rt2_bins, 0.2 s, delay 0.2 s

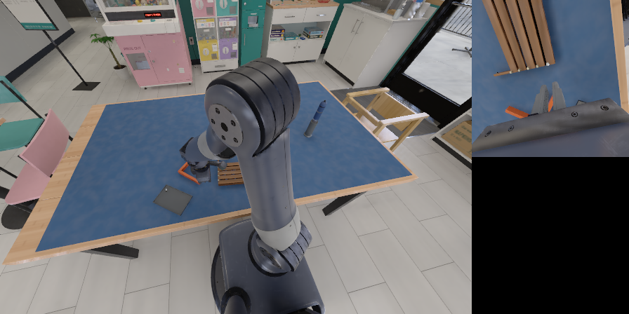R 378 187 77, 13 -8 -99, -99 5 -14, 11. Base. Camera 13 139 687, 59 -12 -80, -20 -98 0

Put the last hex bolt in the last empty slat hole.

0 128 137 128 110 128 194 229 128 128 128
